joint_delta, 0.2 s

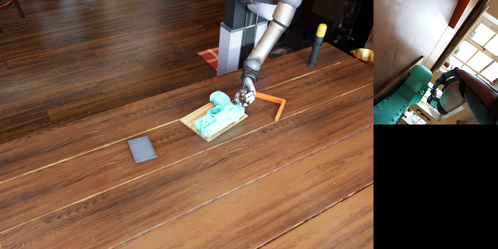R joints 109 1 -32 110 23 59 -51, 463 -480 66, 10 -94 -31, 99 11 0, 0, tips 15 33 90, 16 46 91, 5 38 53, -8 36 47. Torso joints 706. Base. Camera 1255 -1183 884, -64 38 -67, 50 86 1

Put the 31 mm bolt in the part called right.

R500500500500500500500503t500496500i499505500m500499504r500499504 B500500500
